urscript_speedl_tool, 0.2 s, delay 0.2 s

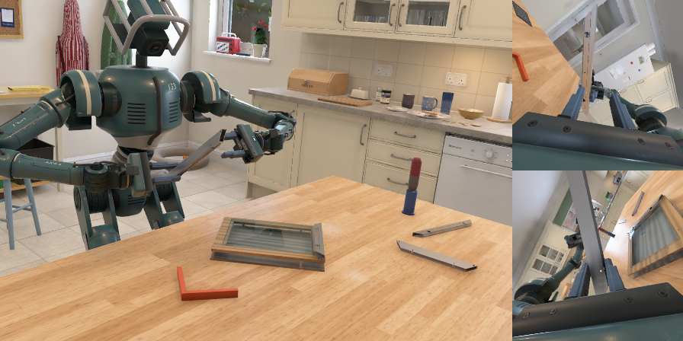R -196 400 1315, 90 -1 44, 28 77 -57, 28. L -73 332 1375, -73 -2 -68, -47 -71 52, 46. Base. Camera 614, 2 28 96, 100 -7 0

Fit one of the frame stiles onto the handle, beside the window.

speedl(in_tool([-0.015, -0.035, 0.034, 0.21, 0.02, -0.11]), a=5) # right
rq_move(255) # right
speedl(in_tool([0.001, 0.005, 0.047, 0.00, 0.00, 0.00]), a=5) # left
rq_move(148) # left
set_base([0.000, 0.000, 0.00])
